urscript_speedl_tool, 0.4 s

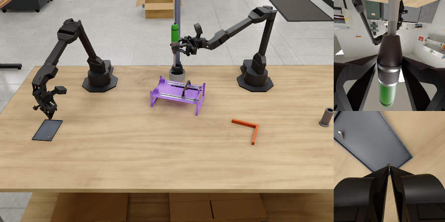R -590 912 1089, -1 100 2, -72 -2 69, 2. L 27 651 1337, -97 -10 -23, 23 0 -97, 36. Camera 956, -1 63 78, 100 1 0

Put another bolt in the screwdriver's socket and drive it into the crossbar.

speedl(in_tool([-0.103, -0.136, -0.084, -0.43, 0.27, -0.28]), a=5) # right
rq_move(255) # right
speedl(in_tool([0.000, 0.000, 0.000, 0.00, 0.00, 0.00]), a=5) # left
rq_move(154) # left
